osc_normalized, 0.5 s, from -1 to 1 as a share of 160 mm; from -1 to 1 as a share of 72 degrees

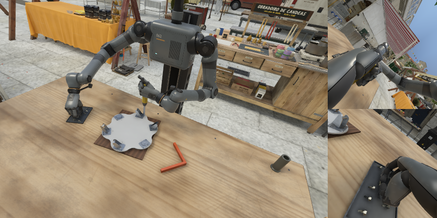R 604 -316 1, -3 16 -99, 93 36 3, 0, tips 18 38 106, 25 54 107, 6 44 66, -13 42 59. L 352 -32 229, -61 -78 14, -79 58 -16, 0, tips 70 -93 79, 24 -40 73, 6 -39 71, -13 -35 67. Camera 1036 405 690, -72 -30 -63, -46 88 11

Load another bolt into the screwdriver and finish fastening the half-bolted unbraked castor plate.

[0.001, 0.004, -0.009, 0.000, 0.000, 0.000, 1.00, 0.000, 0.010, 0.000, -0.001, -0.013, 0.000, 0.000, 0.000, 0.000, 0.000, 0.000, 0.000, 0.000, 0.000, 0.000, 0.000, 0.000, 0.000, 1.00, 0.000, 0.000, 0.000, 0.000, 0.000, 0.000, 0.000, 0.000, 0.000, 0.000, 0.000, 0.000]
